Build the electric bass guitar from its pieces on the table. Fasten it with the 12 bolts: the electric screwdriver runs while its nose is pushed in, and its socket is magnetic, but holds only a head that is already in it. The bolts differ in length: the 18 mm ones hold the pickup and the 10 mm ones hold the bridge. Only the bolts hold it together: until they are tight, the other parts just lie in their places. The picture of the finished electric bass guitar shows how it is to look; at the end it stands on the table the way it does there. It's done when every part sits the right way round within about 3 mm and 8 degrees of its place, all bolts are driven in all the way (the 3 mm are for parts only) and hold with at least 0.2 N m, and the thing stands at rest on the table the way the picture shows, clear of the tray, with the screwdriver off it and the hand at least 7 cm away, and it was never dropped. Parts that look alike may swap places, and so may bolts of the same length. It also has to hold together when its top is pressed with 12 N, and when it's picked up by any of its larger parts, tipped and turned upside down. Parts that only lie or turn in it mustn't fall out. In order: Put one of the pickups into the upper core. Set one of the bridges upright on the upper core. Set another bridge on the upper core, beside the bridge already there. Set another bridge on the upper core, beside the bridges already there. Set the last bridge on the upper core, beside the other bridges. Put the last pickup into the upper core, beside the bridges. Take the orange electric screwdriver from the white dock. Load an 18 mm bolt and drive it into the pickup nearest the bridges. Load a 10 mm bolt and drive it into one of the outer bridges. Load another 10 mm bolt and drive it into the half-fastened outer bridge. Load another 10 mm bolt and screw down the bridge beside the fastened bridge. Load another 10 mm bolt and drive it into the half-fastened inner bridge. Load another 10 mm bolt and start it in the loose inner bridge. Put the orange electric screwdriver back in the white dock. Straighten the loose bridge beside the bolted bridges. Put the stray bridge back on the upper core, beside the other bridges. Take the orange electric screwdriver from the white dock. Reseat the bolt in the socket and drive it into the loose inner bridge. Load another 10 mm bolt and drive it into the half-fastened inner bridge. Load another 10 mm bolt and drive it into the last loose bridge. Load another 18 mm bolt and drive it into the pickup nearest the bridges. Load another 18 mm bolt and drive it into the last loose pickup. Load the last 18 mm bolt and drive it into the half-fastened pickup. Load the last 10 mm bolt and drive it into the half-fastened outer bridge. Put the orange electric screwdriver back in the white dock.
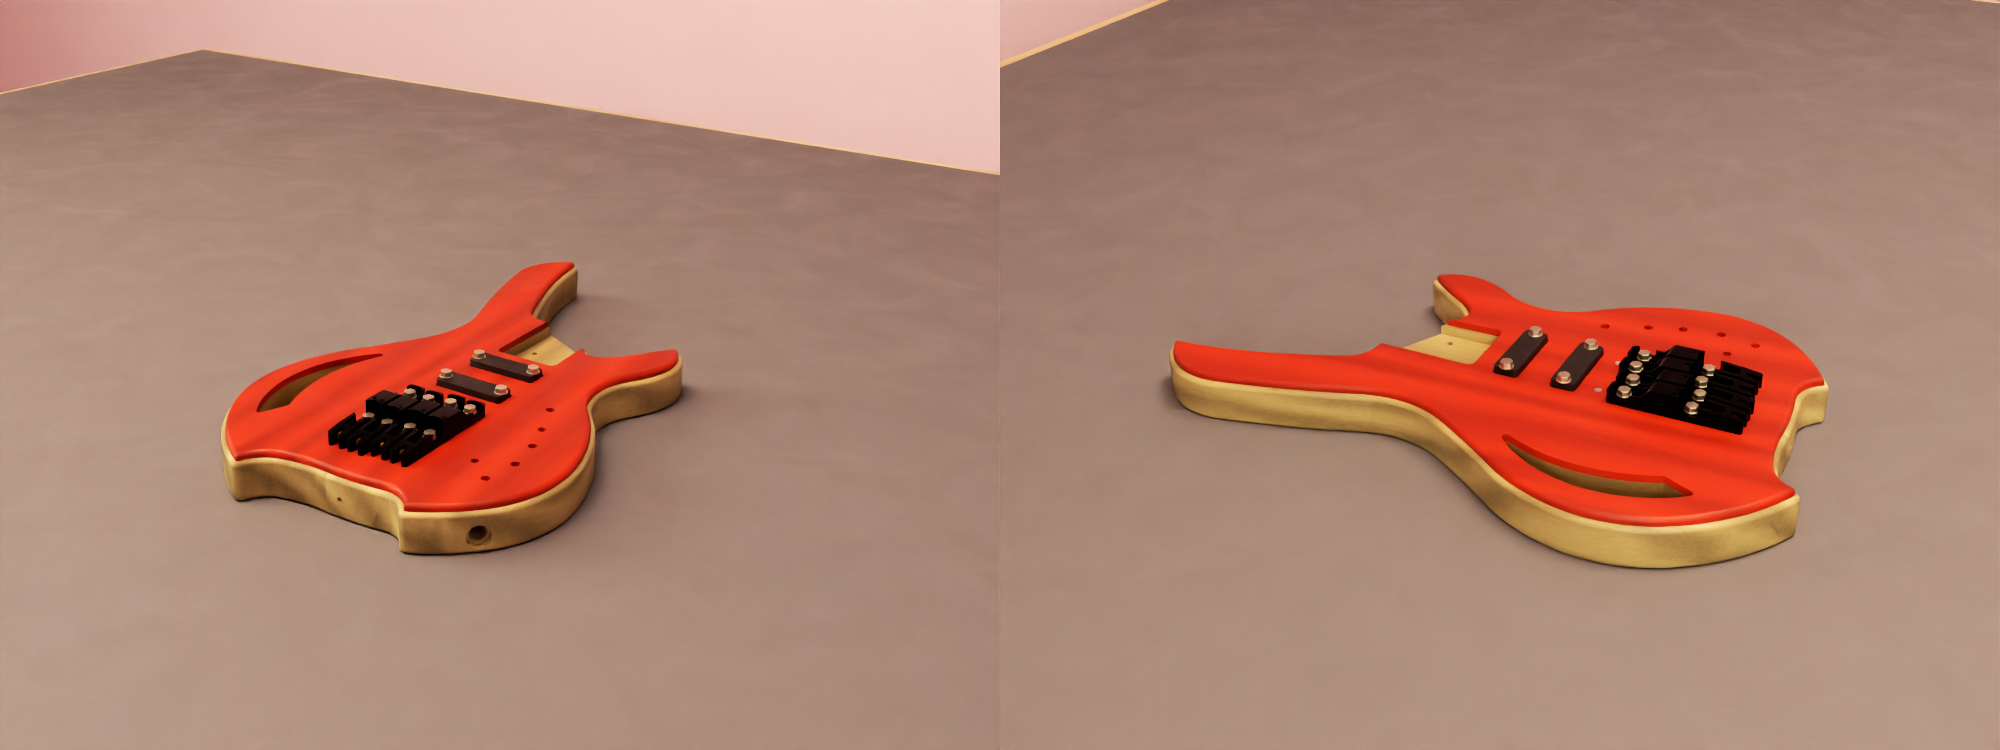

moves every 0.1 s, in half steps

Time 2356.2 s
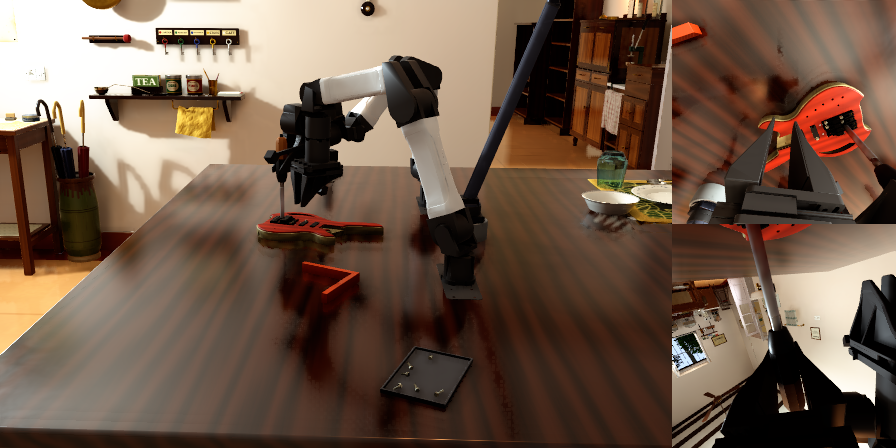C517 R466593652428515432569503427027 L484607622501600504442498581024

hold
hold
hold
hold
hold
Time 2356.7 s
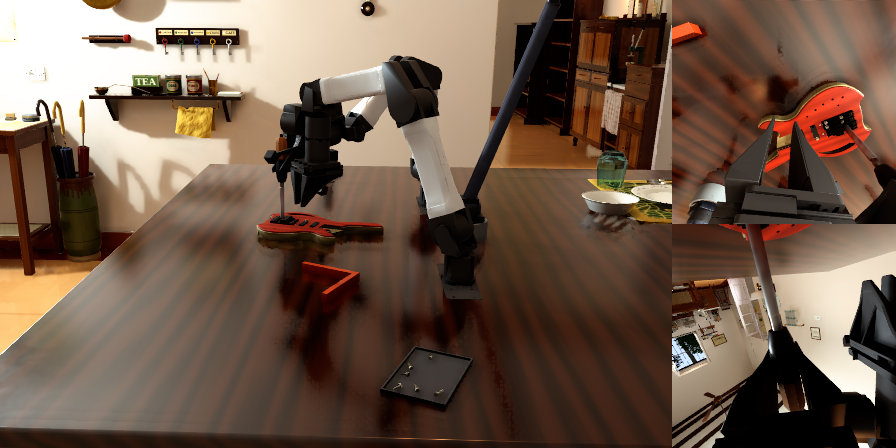C517 R466593652428515432569503427027 L484607622501600504442498581024

hold
hold
hold
hold
hold
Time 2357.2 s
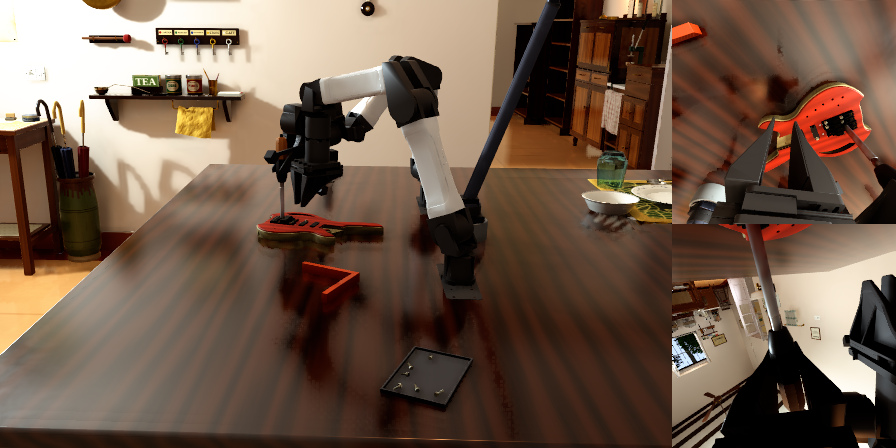C517 R466593652428515432569503427027 L484607622501600504442498581024

hold
hold
hold
hold
hold
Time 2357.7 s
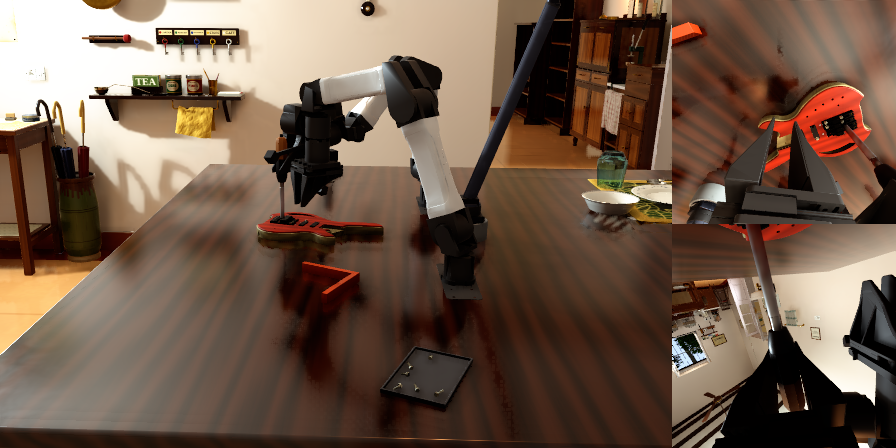C517 R466593652428515432569503427027 L484607622501600504442498581024

hold
hold
hold
hold
hold
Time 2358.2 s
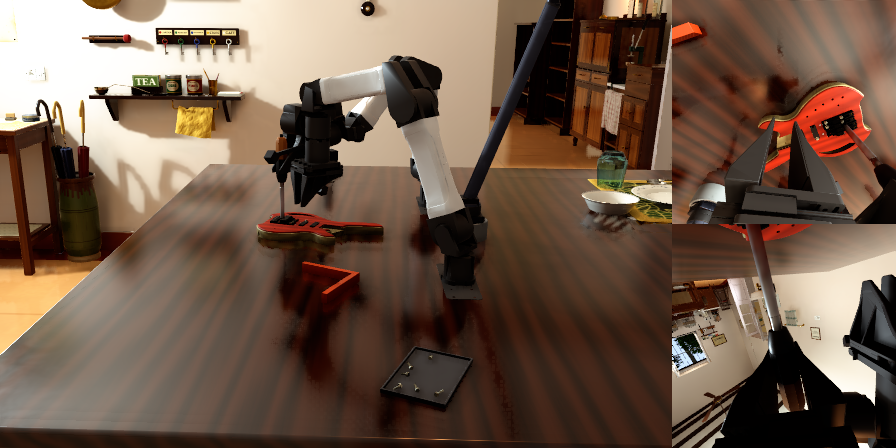C517 R466593652428515432569503427027 L484607622501600504442498581024

hold
hold
hold
hold
hold
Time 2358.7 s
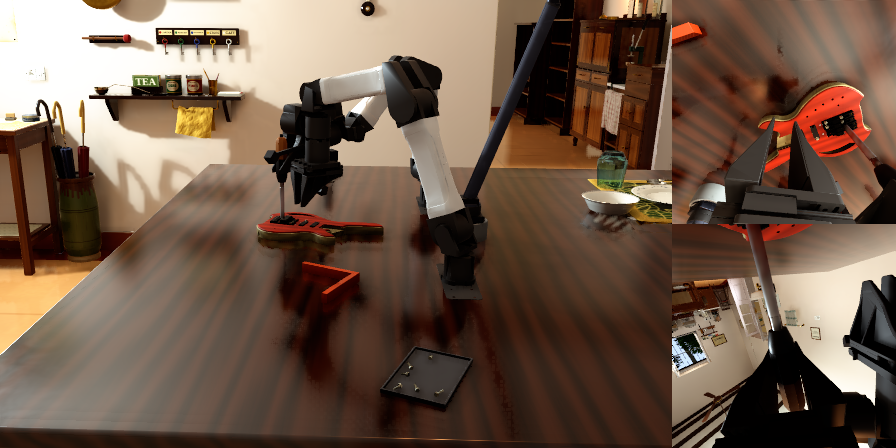C517 R466593652428515432569503427027 L484607622501600504442498581024

hold
hold
hold
hold
hold
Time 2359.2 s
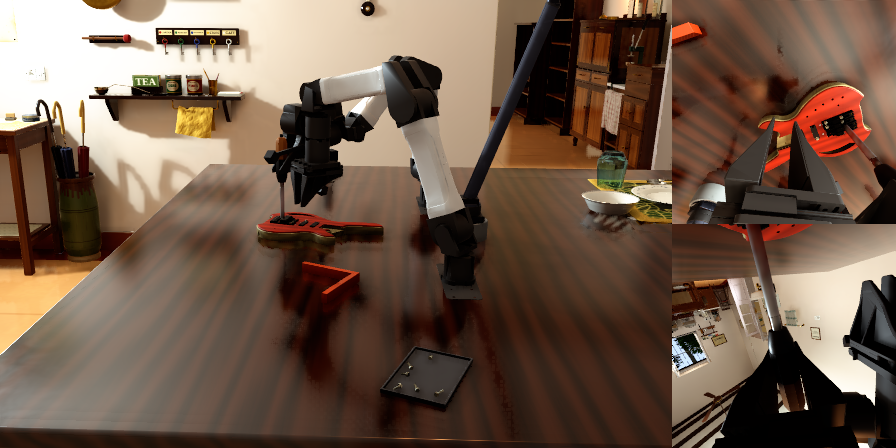C517 R466593652428515432569503427027 L484607622501600504442498581024

hold
hold
hold
hold
hold
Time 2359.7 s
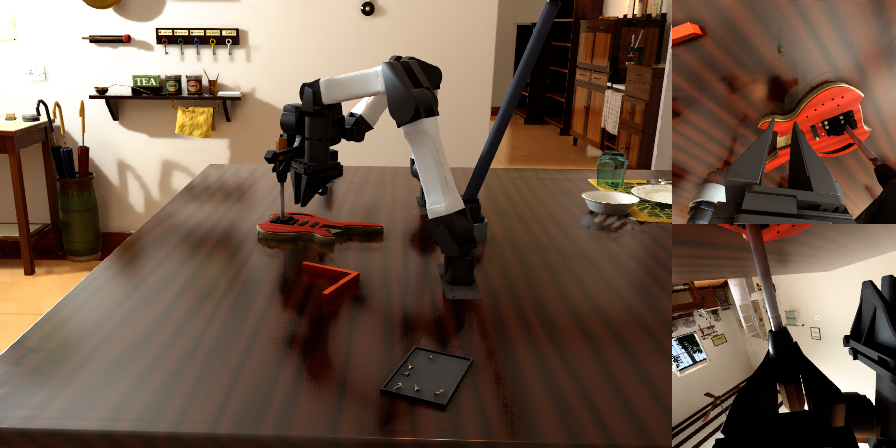C517 R466593652428515432569503427027 L484607622501600504442498581024

hold
hold
hold
hold
hold
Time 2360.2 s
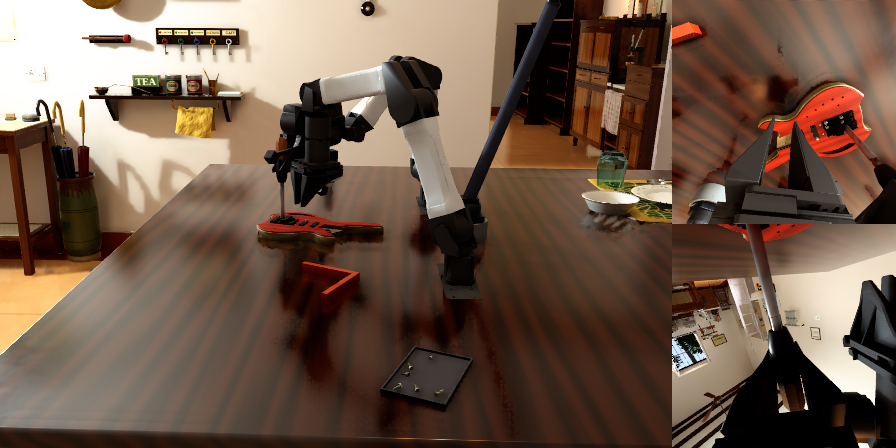C517 R466593652428515432569503427027 L484607622501600504442498581024

hold
hold
hold
hold
hold
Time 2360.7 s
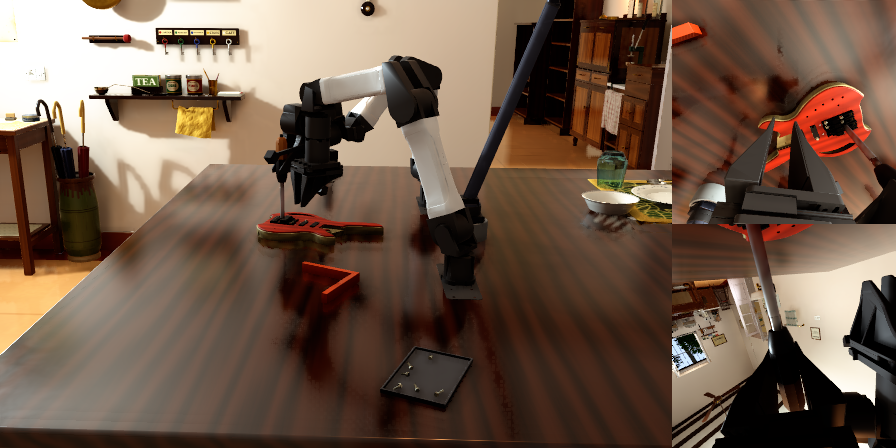C517 R466593652428515432569503427027 L484607622501600504442498581024

hold
hold
hold
hold
hold
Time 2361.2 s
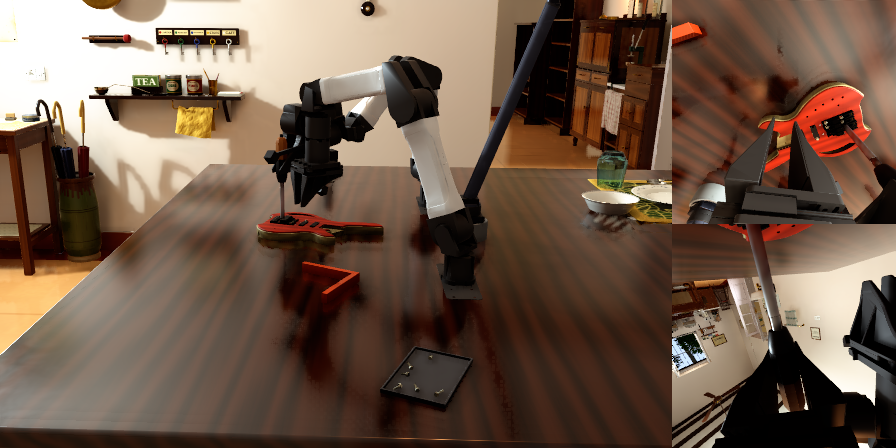C517 R466593652428515432569503427027 L484607622501600504442498581024

hold
hold
hold
hold
hold
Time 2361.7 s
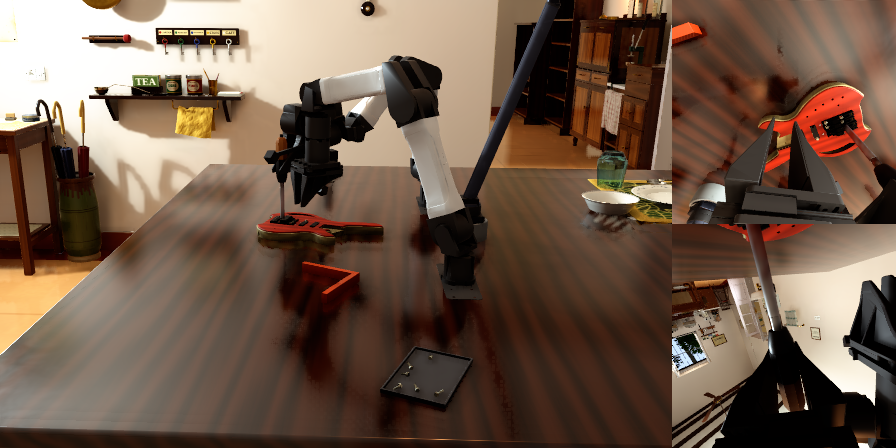C517 R466593652428515432569503427027 L484607622501600504442498581024

hold
hold
hold
hold
hold
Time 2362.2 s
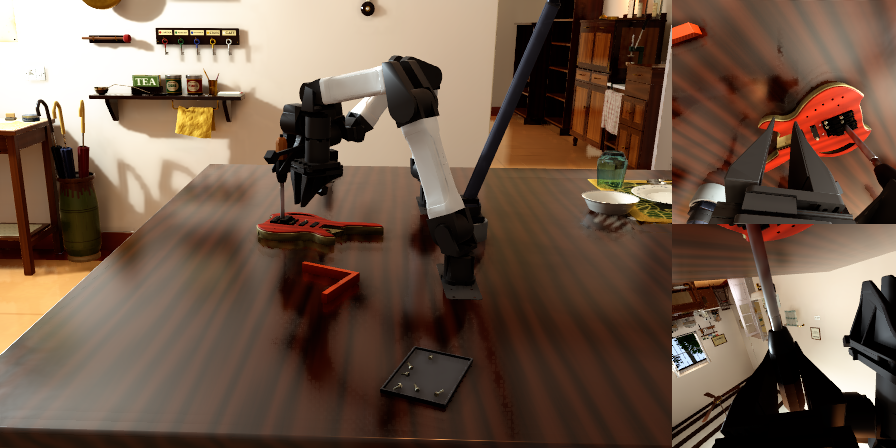C517 R466593652428515432569503427027 L484607622501600504442498581024

hold
hold
hold
hold
hold
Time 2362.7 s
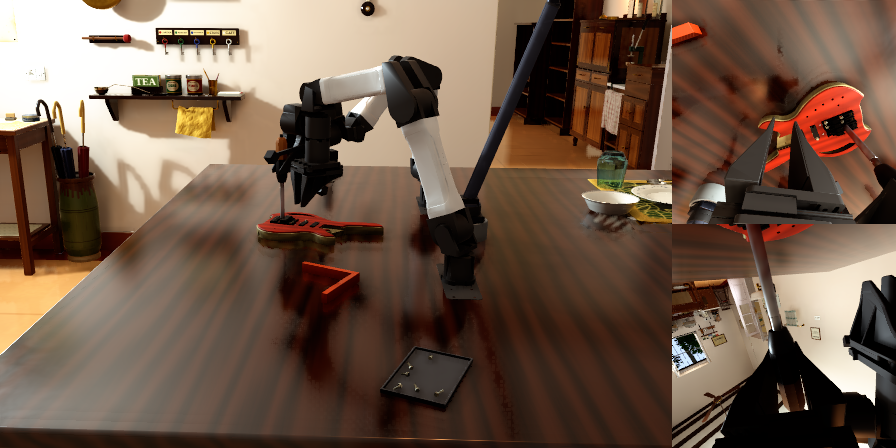C517 R466593652428515432569503427027 L484607622501600504442498581024

hold
hold
hold
L502500501500502500500
L493484503498502513500
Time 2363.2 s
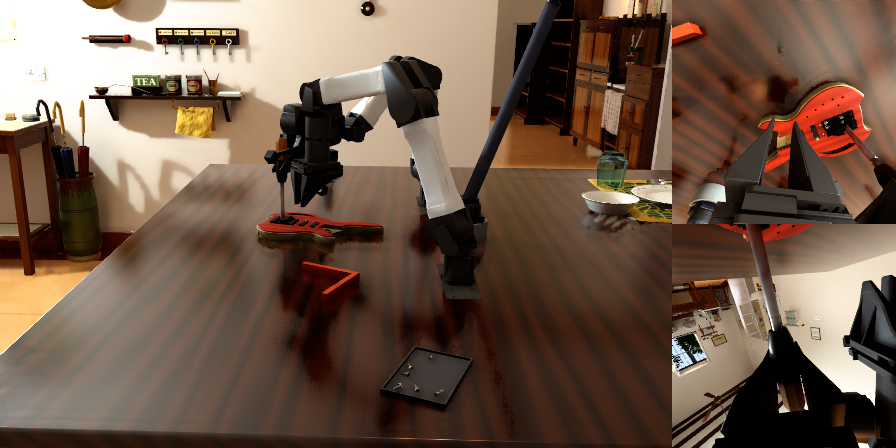C517 R466593652428515432569503427027 L484607622501600504442498581024

L483464507497504529500
L476428513495508557500
L474396523492512582500
L482394534487514596500
L489412544483514602500
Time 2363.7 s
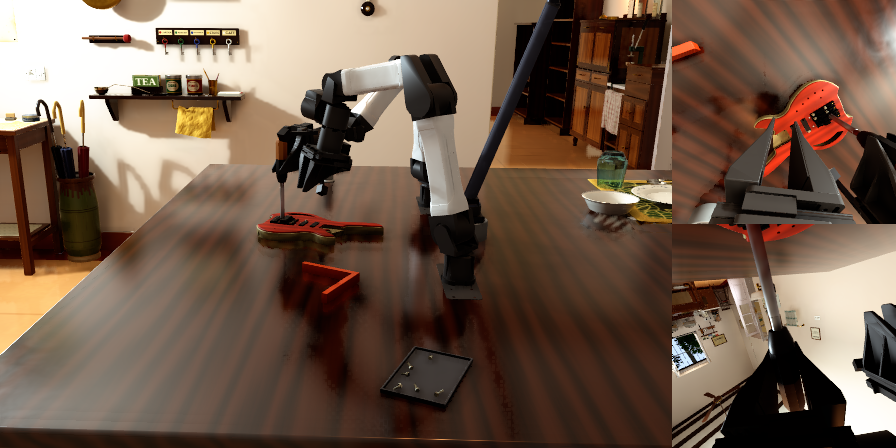C517 R466593652428515432569503427027 L485597625475597502452486587024

L498468552474514594500
L506522555467514582500
L509564550462514566500
L511586544460514550500
L510582531465512537500
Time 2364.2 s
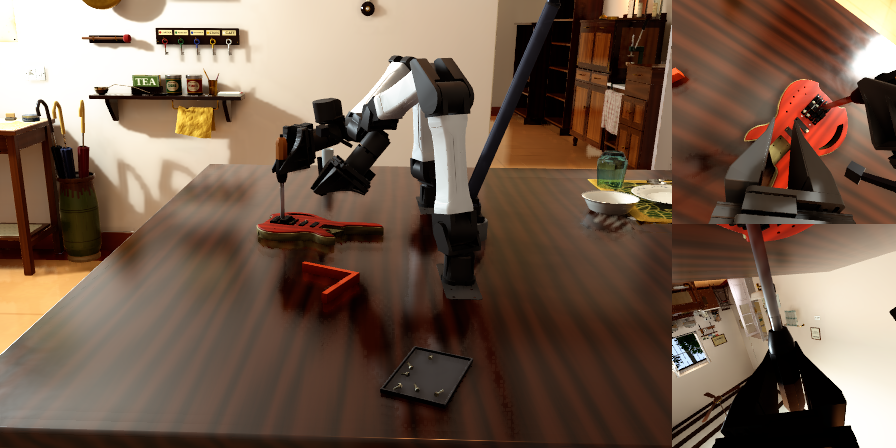C517 R466593652428515432569503427027 L491605634439578489472492596024

L506568519472510522500
L500540510483506515500
hold
L495502504
L495498504498502506500
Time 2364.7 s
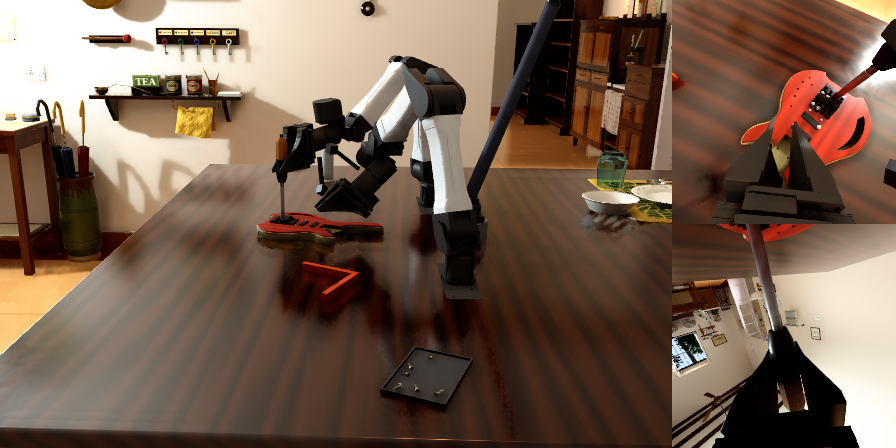C517 R466593652428515432569503427027 L492614636432572482476501597024

hold
hold
hold
hold
hold
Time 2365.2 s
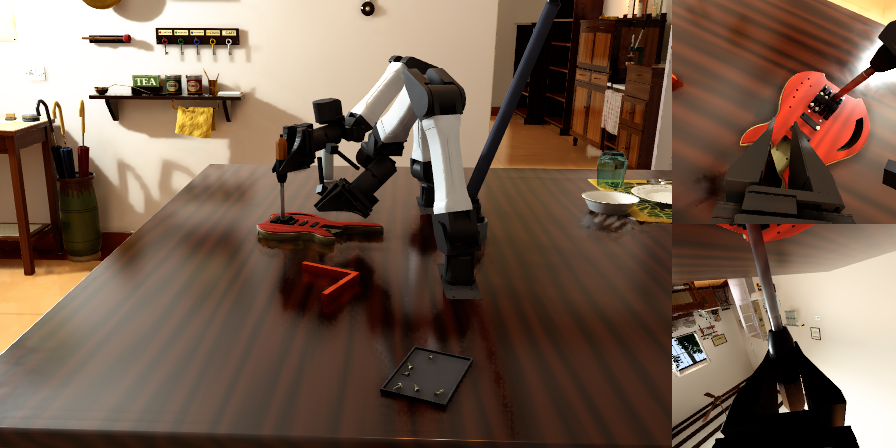C517 R466593652428515432569503427027 L492614637432571483476501597024

hold
hold
hold
hold
hold
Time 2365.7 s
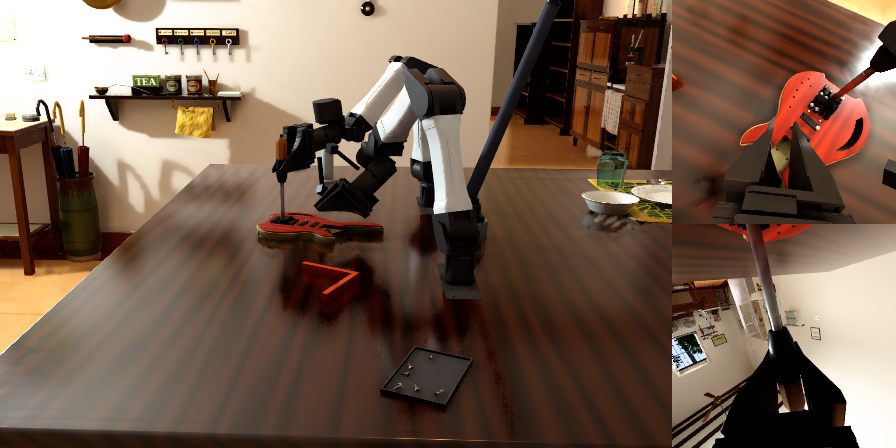C517 R466593652428515432569503427027 L492614637432571483476501597024

hold
hold
hold
hold
hold
